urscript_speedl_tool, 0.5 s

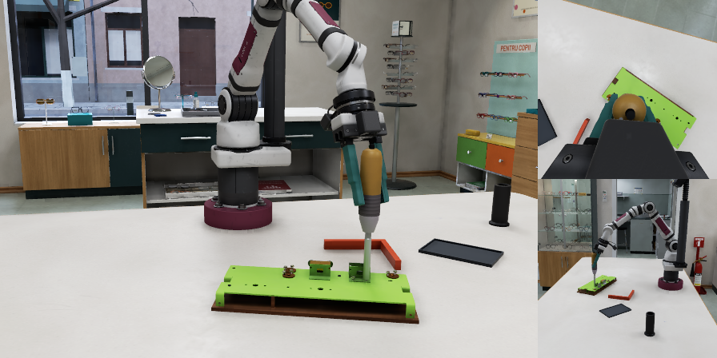R 168 210 873, 15 92 -36, -92 0 -39, 35. Camera 385, 0 20 98, 100 -1 0

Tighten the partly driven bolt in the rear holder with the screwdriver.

speedl(in_tool([-0.002, -0.001, 0.005, 0.00, 0.00, 0.00]), a=5)
rq_move(251)
